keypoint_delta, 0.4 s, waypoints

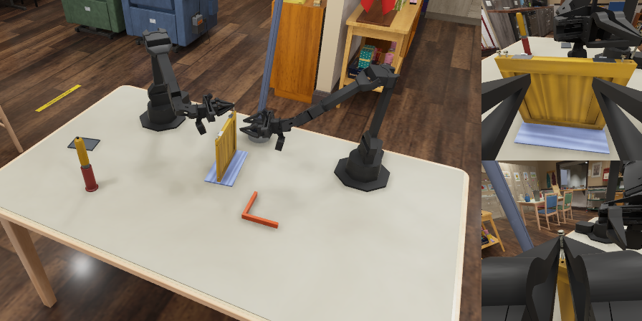R -33 854 1433, 97 6 23, 23 0 -97, 2. L 18 875 1327, -96 23 18, 20 7 98, 64. Camera 1843, 0 62 79, 100 0 0

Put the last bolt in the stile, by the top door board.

R500501500502504496500504504 L500500500499500496501500504
